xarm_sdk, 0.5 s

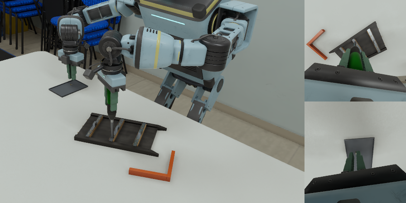R 411 -331 804, 0 0 -100, -15 99 0, 10. L 596 104 920, 0 1 -100, -34 -94 -1, 31. Base. Camera 1241 741 1461, -70 -51 -50, -62 78 8
right.set_servo_cartesian([411.5, -331.0, 804.1, 179.9, -0.1, -171.2])
right.set_gripper_position(74)
left.set_servo_cartesian([596.3, 104.2, 920.0, -179.7, 0.2, -19.6])
left.set_gripper_position(239)
base.move(0.0, 0.0, 0.0)

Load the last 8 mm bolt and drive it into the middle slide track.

right.set_servo_cartesian([412.0, -331.3, 804.3, 179.9, -0.1, -171.1])
right.set_gripper_position(76)
left.set_servo_cartesian([596.4, 104.0, 919.0, -179.9, 0.2, -19.6])
left.set_gripper_position(0)
